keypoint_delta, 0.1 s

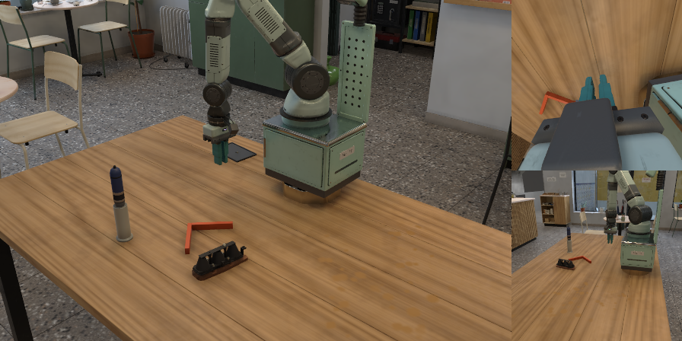R -121 753 1590, 0 100 -1, 72 1 69, 13. Camera 883, -1 45 89, 100 1 0

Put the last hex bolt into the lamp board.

R500506557503500499502500500
